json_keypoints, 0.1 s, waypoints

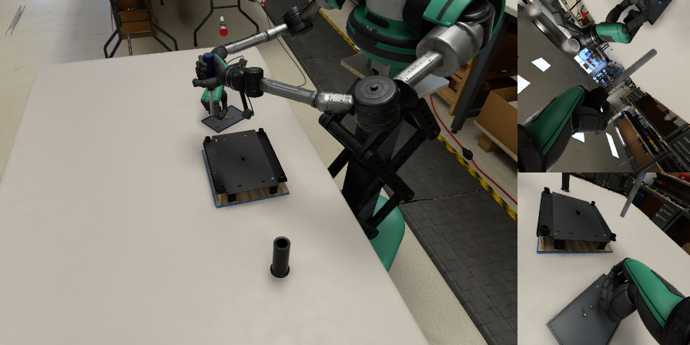R 428 -300 25, -13 23 -97, 78 62 4, 0, tips 18 40 105, 19 53 107, 7 45 63, -10 43 56, -22 42 51. L 563 -218 265, 87 -48 -7, 49 86 13, 0, tips 35 -64 103, 20 -38 67, 6 -37 67, -9 -33 63, -22 -32 60. Base. Camera 865 750 819, -36 -64 -68, -88 48 1
{"right": {"points": [443.6, -326.8, 141.1, 420.6, -306.0, 24.8, 436.3, -293.5, 25.6], "thumb": [17.9, 40.2, 105.3], "index": [19.0, 53.0, 107.2], "middle": [6.6, 45.1, 62.6], "ring": [-9.9, 43.2, 56.1], "little": [-21.8, 41.8, 51.0]}, "left": {"points": [457.8, -160.8, 274.0, 567.6, -209.7, 266.6, 557.9, -227.0, 264.1], "thumb": [34.9, -64.0, 102.5], "index": [19.8, -38.2, 67.1], "middle": [5.6, -36.8, 67.1], "ring": [-9.1, -33.2, 62.8], "little": [-22.0, -31.6, 59.8]}, "base": [0.0, 0.0, 0.000]}

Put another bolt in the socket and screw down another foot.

{"right": {"points": [455.9, -343.5, 160.6, 428.8, -302.4, 50.7, 445.2, -291.2, 52.7], "thumb": [18.7, 44.0, 103.1], "index": [20.1, 48.8, 105.1], "middle": [6.6, 44.7, 62.9], "ring": [-10.0, 43.4, 56.0], "little": [-21.4, 41.8, 50.9]}, "left": {"points": [446.6, -216.8, 350.6, 553.6, -271.4, 342.3, 543.0, -288.2, 339.7], "thumb": [34.6, -65.0, 101.7], "index": [21.1, -45.0, 58.3], "middle": [5.2, -46.1, 58.7], "ring": [-11.2, -44.0, 52.9], "little": [-22.2, -41.6, 45.9]}, "base": [0.1, 0.4, 0.000]}
